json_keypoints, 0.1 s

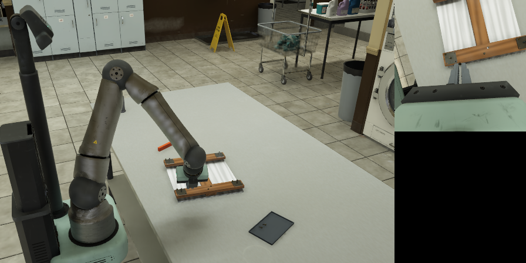R 413 47 85, 13 50 -86, 96 -27 -1, 6. Base. Camera -37 -1059 919, 35 82 -45, 92 -39 0
{"arm": {"points": [397.0, -12.8, 187.3, 400.5, 50.5, 84.7, 425.4, 43.6, 84.5]}, "base": [0.0, 0.0, 0.000]}

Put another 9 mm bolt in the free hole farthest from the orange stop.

{"arm": {"points": [379.3, -7.1, 162.5, 393.0, 62.5, 65.2, 411.7, 55.5, 64.9]}}
